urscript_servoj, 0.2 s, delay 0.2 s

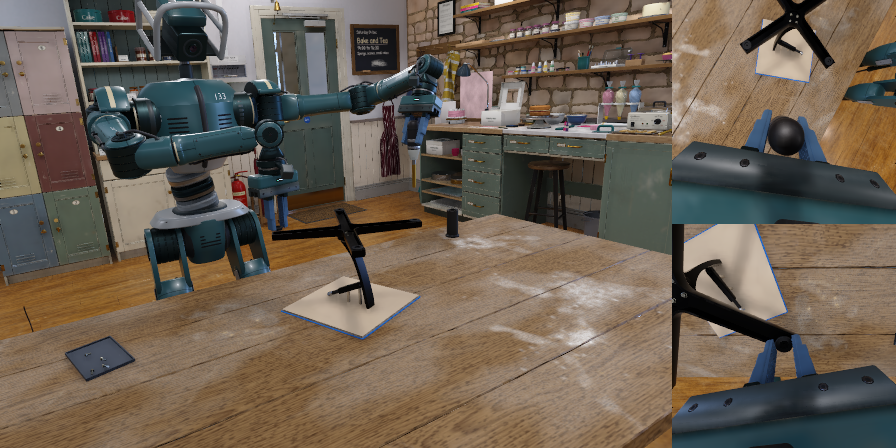R joints 77 2 -81 77 -104 96 60, 460 58 226, 0 0 -100, 22 -98 0, 23. L joints 95 82 -79 77 -68 99 108, 428 490 374, 12 -42 -90, -96 -29 0, 34. Torso joints 460. Base. Camera 1445 -339 515, -84 47 -27, 50 86 -6
servoj([1.3494, 0.0417, -1.4052, 1.3446, -1.8198, 1.6715, 1.0479]) # right
rq_move(202) # right
servoj([1.6521, 1.4265, -1.3808, 1.3509, -1.1786, 1.7202, 1.8765]) # left
rq_move(176) # left
set_torso([0.460])
set_base([0.000, 0.000, 0.0000])

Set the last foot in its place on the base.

servoj([1.3389, 0.0385, -1.4145, 1.3405, -1.8289, 1.6598, 1.0475]) # right
rq_move(232) # right
servoj([1.6540, 1.4246, -1.3798, 1.3488, -1.1794, 1.7254, 1.8787]) # left
rq_move(255) # left
